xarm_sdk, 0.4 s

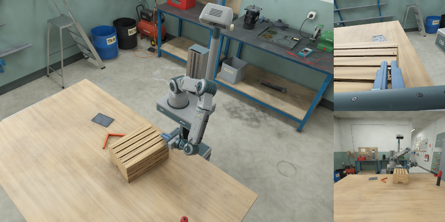R 415 167 187, -3 -97 -23, -100 4 -1, 6. Base. Camera 1187 840 1351, -56 -47 -68, -66 75 2
arm.set_servo_cartesian([415.4, 166.6, 187.4, -176.4, -76.4, -95.7])
arm.set_gripper_position(46)
base.move(0.0, 0.0, 0.0)

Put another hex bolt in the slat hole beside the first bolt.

arm.set_servo_cartesian([415.4, 166.9, 182.1, -176.5, -76.4, -95.6])
arm.set_gripper_position(0)
